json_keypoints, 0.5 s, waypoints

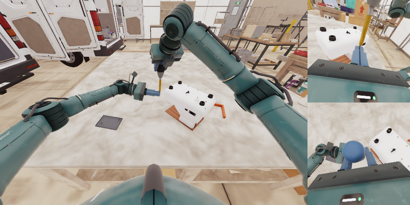R 571 -30 362, 60 15 -79, 25 -97 0, 36. L 571 -22 220, -9 -99 -13, -100 9 0, 2. Base. Head 0 40. Camera 115 0 540, 77 0 -64, 0 -100 0
{"right": {"points": [499.8, -48.5, 456.8, 564.5, -3.4, 362.1, 578.4, -57.5, 362.3]}, "left": {"points": [581.0, 96.4, 235.8, 559.7, -21.2, 220.0, 581.4, -23.1, 220.0]}, "base": [0.0, 0.0, 0.000], "head": [0.001, 0.698]}

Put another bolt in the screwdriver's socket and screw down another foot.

{"right": {"points": [499.2, -48.6, 457.8, 565.1, -8.1, 363.2, 576.7, -52.9, 363.4]}, "left": {"points": [579.1, 96.0, 238.5, 558.8, -21.7, 222.7, 578.7, -23.4, 222.8]}, "base": [0.0, -0.2, 0.000]}
